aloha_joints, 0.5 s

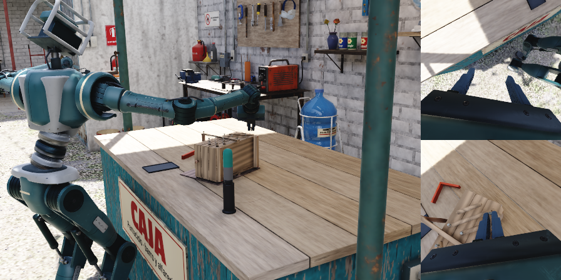R joints 61 67 -46 54 -80 71 -51, 565 -556 196, 54 32 -78, 49 -87 -1, 6. L joints 105 82 -90 114 -70 87 -36, 392 323 273, 11 -32 -94, -94 -34 0, 69. Torso joints 367. Base. Camera -1024 -1475 599, 79 56 -24, 57 -82 -3
[1.835, 1.424, -1.566, 1.987, -1.221, 1.519, -0.627, 0.63, 1.060, 1.167, -0.795, 0.945, -1.390, 1.243, -0.889, 0.06, 0.367, 0.000, 0.000, 0.000]

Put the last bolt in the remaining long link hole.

[1.835, 1.424, -1.566, 1.987, -1.221, 1.520, -0.627, 0.63, 1.045, 1.163, -0.795, 0.938, -1.384, 1.231, -0.906, 0.00, 0.367, 0.000, 0.000, 0.000]
